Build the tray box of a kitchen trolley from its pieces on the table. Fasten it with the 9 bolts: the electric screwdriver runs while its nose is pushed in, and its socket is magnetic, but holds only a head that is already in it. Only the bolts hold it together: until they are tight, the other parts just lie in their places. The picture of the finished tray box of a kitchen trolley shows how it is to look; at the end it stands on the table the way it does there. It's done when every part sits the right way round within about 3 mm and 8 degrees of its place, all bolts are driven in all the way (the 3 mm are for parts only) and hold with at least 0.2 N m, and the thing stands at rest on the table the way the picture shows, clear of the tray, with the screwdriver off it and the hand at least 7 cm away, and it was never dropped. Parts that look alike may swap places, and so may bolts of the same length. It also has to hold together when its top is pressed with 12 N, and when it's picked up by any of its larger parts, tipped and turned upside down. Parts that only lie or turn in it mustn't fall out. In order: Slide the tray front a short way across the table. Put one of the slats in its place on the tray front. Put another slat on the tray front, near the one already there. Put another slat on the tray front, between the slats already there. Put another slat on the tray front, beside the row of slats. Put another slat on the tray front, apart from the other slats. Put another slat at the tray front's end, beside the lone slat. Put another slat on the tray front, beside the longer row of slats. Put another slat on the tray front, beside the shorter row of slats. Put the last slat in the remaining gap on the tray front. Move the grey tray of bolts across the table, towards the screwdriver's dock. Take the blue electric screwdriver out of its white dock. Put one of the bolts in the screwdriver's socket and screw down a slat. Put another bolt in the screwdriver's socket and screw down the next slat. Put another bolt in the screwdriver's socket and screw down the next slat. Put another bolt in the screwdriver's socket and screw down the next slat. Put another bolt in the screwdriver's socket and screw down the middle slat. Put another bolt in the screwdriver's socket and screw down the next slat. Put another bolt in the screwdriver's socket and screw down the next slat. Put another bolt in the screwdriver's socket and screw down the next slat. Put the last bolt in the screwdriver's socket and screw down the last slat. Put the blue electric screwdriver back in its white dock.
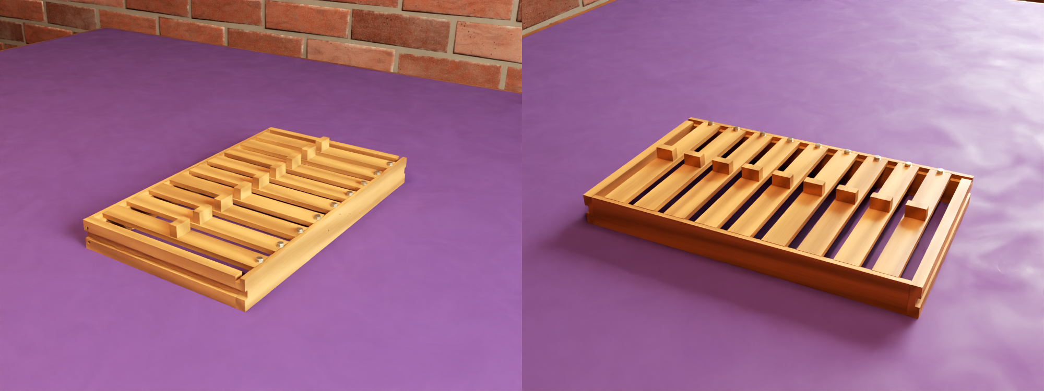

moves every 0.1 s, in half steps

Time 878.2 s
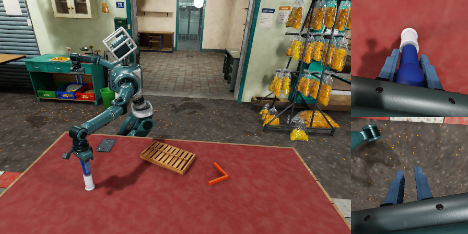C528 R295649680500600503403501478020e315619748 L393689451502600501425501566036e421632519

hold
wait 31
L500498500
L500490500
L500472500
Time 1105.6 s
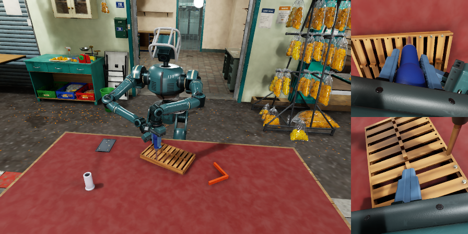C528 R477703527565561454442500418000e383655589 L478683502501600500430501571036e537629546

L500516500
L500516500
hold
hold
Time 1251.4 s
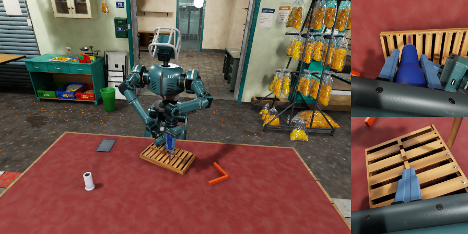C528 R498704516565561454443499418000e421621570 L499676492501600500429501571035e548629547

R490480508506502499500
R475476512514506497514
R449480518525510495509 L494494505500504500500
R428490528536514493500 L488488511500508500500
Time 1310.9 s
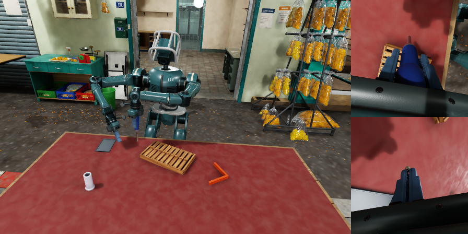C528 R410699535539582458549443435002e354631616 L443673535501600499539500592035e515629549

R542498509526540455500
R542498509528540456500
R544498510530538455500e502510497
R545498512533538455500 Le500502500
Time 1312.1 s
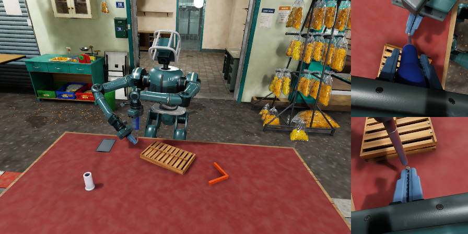C528 R436706540572560466458498409002e358645611 L443673535501600499539500592035e515629549

R511510495501500498500
R504504498
hold
hold
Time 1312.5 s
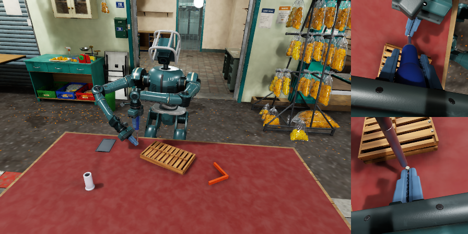C528 R437707540573559466458499409002e359646610 L443673535501600499539500592035e515629549

hold
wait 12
L500502500
L498508499
L498510499
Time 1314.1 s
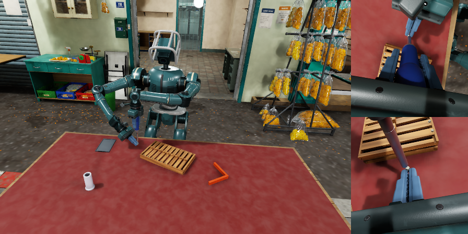C528 R437707540573560466458499409002e359646610 L443674535501600499539500592035e515630549

R500498500 L498506499
L500504500
hold
L500502500
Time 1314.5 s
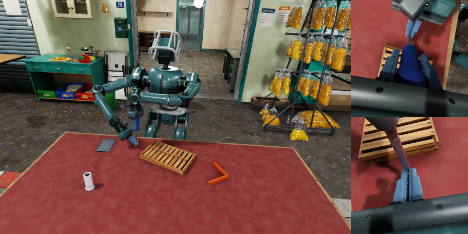C528 R437707540573560466458499409002e359646610 L443676535501600499539501592035e515631549

hold
hold
L502500501
hold
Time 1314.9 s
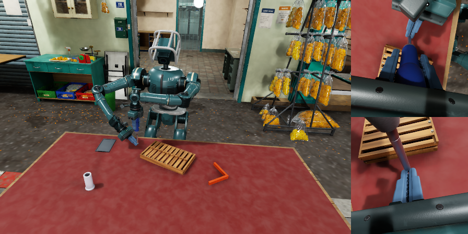C528 R437707540573560466458499409002e359646610 L443676535501600499539500592035e515631549

L500502500
L500502500
L500502500
R500498500 L500498500
hold
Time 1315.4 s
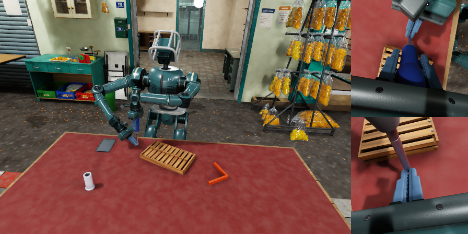C528 R437707540573560466458499409002e359646610 L443676535501600499539500592035e515631549

hold
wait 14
L499502497
L501502498
L503502507
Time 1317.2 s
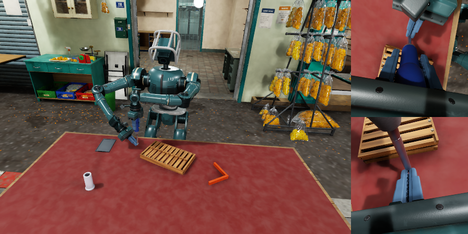C528 R437707540573560466458499409002e359646610 L443676534501600499539500592035e515631549

L502500508
L494500501
L495500497
L503500499
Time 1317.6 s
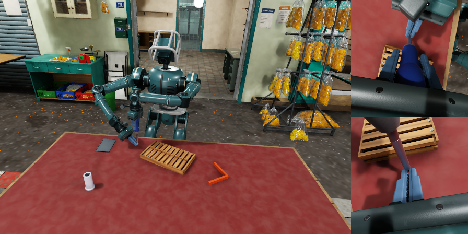C528 R437707540573560466458499409002e359646610 L442677535502600499539500592035e514631549

hold
L498500503
L494500501
L499500497
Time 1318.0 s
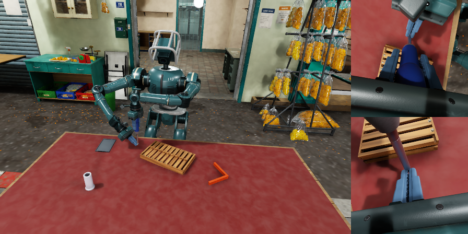C528 R437707540573560466458499409002e359646610 L443677535502600499539501592035e514631549

hold
L502500501
L498500503
hold
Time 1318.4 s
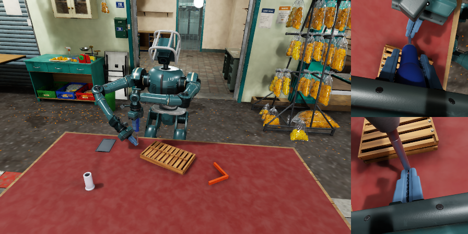C528 R437707540573560466458499409002e359646610 L443677535501600499539501592035e515631549

hold
hold
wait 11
L500500500502496501500
L500500500502480501500
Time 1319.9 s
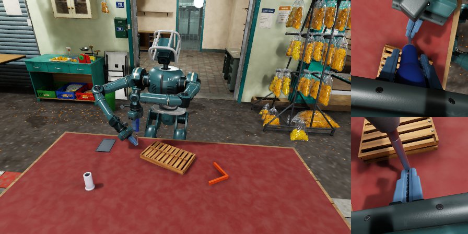C528 R437707540573560466458499409002e359646610 L443676535501600499536500593035e515631549

L500500500502466501500
L500500500500460500500
L499500502500460500500
L499500502500460500500
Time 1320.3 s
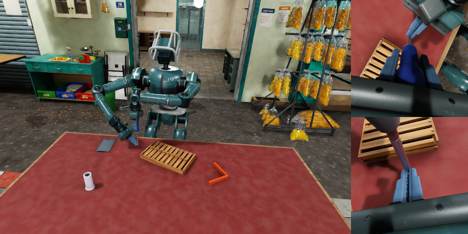C528 R437707540573560466458499409002e359646610 L443676535502600499508501600035e515631549

L499500502501462503500
L502500501501462503500
L500500500502460501500
L500502500502460501500
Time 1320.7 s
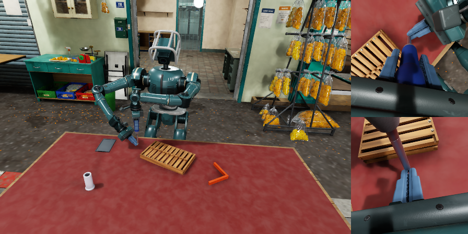C528 R437707540573560466458499409002e359646610 L443676536502600500478501598035e515631549

L499502502500460500500
L499500502500460500500
L499500502502460501500
L500500500502462501500
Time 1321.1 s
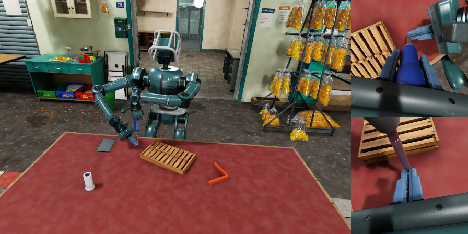C528 R437707540573560466458499409002e359646610 L443677537502600500451501587035e515631549

L500500500502462501500
L499500502502460501500
L499498502499466502500
L500498500499480502500
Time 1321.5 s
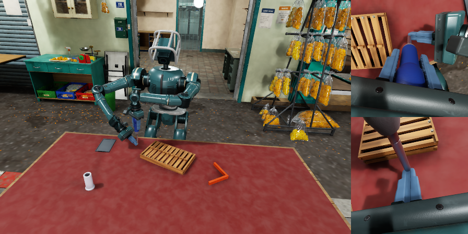C528 R437707540573560466458499409000e359646610 L443677538502600500430501571035e515631549

L500496500
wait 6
L500496500
hold
hold
hold
